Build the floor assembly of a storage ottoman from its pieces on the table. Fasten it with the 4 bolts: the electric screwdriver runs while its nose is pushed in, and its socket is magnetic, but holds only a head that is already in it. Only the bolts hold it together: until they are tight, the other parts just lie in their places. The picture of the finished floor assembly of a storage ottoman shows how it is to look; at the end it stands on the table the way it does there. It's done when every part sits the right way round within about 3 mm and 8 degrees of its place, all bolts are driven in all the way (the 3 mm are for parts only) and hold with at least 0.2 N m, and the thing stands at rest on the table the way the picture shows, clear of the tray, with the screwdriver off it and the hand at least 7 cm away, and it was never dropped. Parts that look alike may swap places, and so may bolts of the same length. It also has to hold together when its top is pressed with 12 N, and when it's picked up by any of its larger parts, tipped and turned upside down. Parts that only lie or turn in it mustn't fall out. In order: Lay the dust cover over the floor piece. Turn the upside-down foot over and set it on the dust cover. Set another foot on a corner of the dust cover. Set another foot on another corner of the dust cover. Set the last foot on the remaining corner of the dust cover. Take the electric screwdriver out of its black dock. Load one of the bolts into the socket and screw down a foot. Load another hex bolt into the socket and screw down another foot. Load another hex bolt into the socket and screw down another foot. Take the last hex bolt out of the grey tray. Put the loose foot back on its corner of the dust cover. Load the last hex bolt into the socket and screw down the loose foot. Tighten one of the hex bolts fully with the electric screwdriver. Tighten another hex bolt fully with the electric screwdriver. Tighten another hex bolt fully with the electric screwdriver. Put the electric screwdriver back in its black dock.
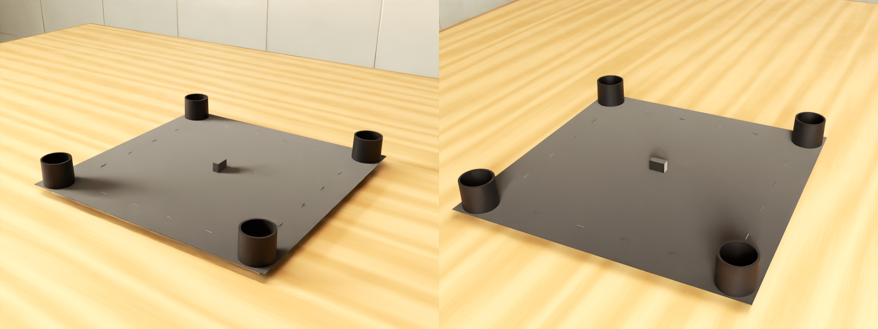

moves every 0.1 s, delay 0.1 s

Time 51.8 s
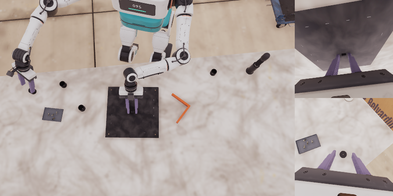C575 R319829355473590466421500562063e367764447 L473841320500583444600500499034e542796388

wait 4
R500501499
hold
hold
hold
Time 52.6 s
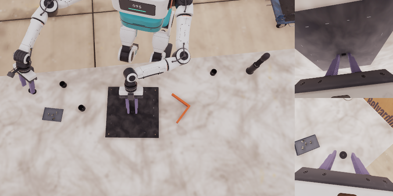C575 R319831354473590466422500562062e367765446 L473841320500583444600500499034e541796388

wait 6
R500504499
R500509499
R499516498
R499522498
R499522499
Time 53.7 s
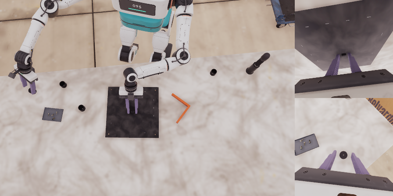C575 R319834354473590466422500562062e367767446 L473841320500583444600500499034e541796388

R499517499
R500511500
hold
hold
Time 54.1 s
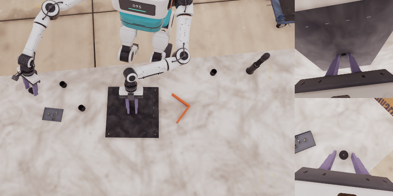C575 R319842354473590466422500562062e367771445 L473841320500583444600500499034e541796388

R500501499500500500467
hold
hold
hold
hold
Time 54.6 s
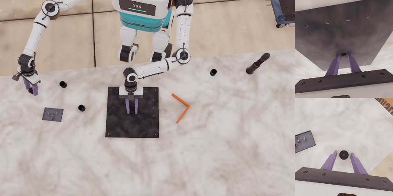C575 R319842354473590465422500562045e367771445 L473841320500583444600500499034e541796388

hold
hold
hold
R500500500500500500490
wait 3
